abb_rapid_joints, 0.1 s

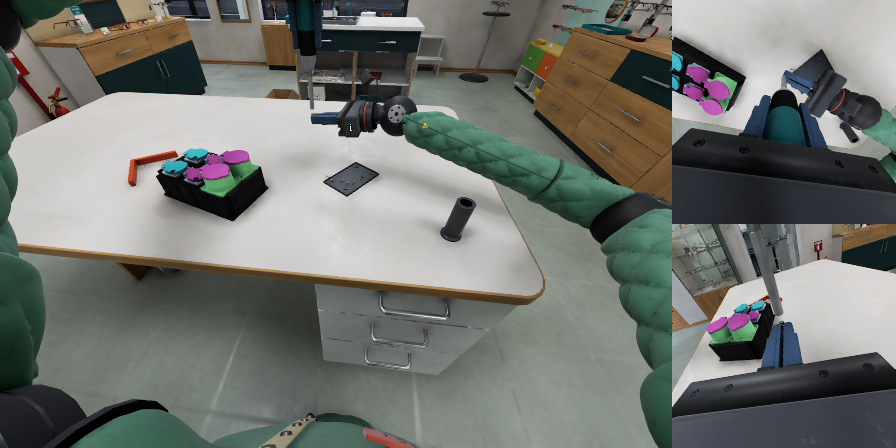R joints 74 34 -72 106 -72 23 -29, 778 136 174, 17 98 -14, 99 -17 0, 2. L joints 115 37 -90 93 110 -103 59, 781 146 338, 0 -1 -100, 1 -100 1, 36. Torso joints 445. Base. Camera 144 10 445, 69 8 -72, 12 -99 0
T_ROB_R: MoveAbsJ [73.7,33.6,-71.9,106.1,-71.8,22.6,-28.8], vmax, fine, tool0;
T_ROB_R: g_MoveTo 1.9;
T_ROB_L: MoveAbsJ [114.8,37.0,-90.1,92.6,110.4,-103.0,58.7], vmax, fine, tool0;
T_ROB_L: g_MoveTo 35.7;
Set_torso [444.9];
Set_base [0.0,0.0,0.0];

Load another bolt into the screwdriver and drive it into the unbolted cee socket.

T_ROB_R: g_MoveTo 3.3;
T_ROB_L: MoveAbsJ [116.1,36.4,-90.2,91.4,111.4,-103.8,58.3], vmax, fine, tool0;
T_ROB_L: g_MoveTo 30.0;
